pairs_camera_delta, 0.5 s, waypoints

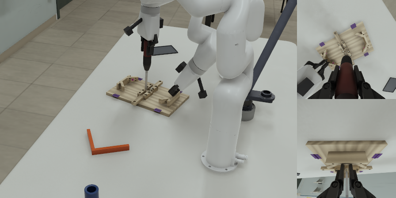R 109 -39 1680, -51 56 65, -51 41 -75, 11. L -4 -209 1657, -7 86 50, -51 -46 73, 34. Camera 896, 4 -86 -51

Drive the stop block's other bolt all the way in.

R: position x=+1 y=+5 z=+7 rotation rx=+0.0 ry=+0.2 rz=-0.3 grip=+1 | L: position x=+0 y=-1 z=-1 rotation rx=-0.5 ry=+0.1 rz=-0.2 grip=-34
